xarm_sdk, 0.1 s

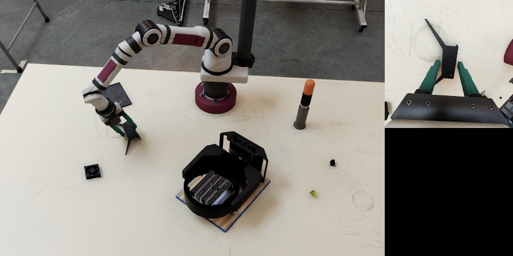R 225 -321 31, -22 36 -91, -46 78 42, 45. Camera 1338 30 1267, -68 -6 -73, -9 100 0
arm.set_servo_cartesian([224.5, -321.4, 31.4, 155.1, -0.3, -149.7])
arm.set_gripper_position(477)

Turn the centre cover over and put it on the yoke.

arm.set_servo_cartesian([224.5, -321.4, 31.6, 155.1, -0.3, -149.7])
arm.set_gripper_position(52)
